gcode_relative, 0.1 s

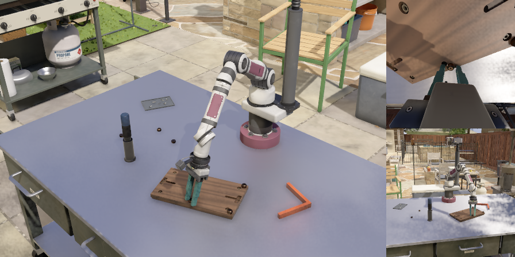R 515 117 41, 25 -5 -97, 18 98 0, 27. Camera 1370 1070 1114, -58 -63 -52, -72 69 -3

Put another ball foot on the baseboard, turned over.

G91 G1 X0.0 Y0.0 Z1.9 A0.0 B0.0 C0.0 S33.4
